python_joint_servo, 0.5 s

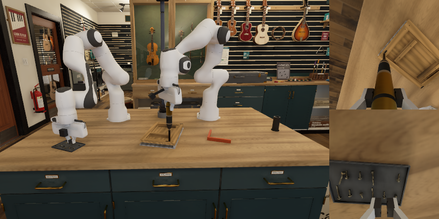R joints -42 28 22 134 -28 22 -157, 542 -505 41, 0 0 -100, 33 94 0, 8. L joints 2 19 34 114 -13 51 -23, 555 22 225, 0 0 -100, -92 -40 0, 31. Camera 1476 -18 463, -97 2 -26, 2 100 -1
right.servo_j([-0.733, 0.491, 0.377, 2.335, -0.487, 0.387, -2.745])
right.gripper.move(0.008)
left.servo_j([0.041, 0.325, 0.590, 1.991, -0.235, 0.894, -0.399])
left.gripper.move(0.031)

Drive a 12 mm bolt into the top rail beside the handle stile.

right.servo_j([-0.697, 0.561, 0.333, 2.297, -0.532, 0.356, -2.720])
right.gripper.move(0.009)
left.servo_j([0.041, 0.331, 0.587, 2.001, -0.238, 0.877, -0.400])
left.gripper.move(0.000)
